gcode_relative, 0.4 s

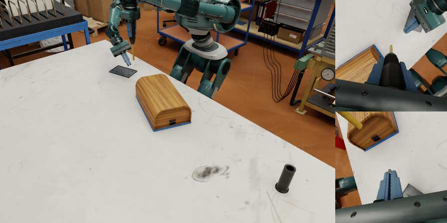R 428 -137 860, 2 73 -68, 87 -35 -35, 2. L 450 -53 1069, 0 0 -100, -92 -40 -1, 31. Base. Camera 1225 1058 1586, -54 -59 -60, -74 67 1

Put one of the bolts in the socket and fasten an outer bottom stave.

T1 G91 G1 X17.2 Y35.9 Z22.6 A21.8 B-19.4 C6.2 S3.3
T2 G91 G1 X0.0 Y0.0 Z0.0 A0.0 B0.0 C0.0 S0.0
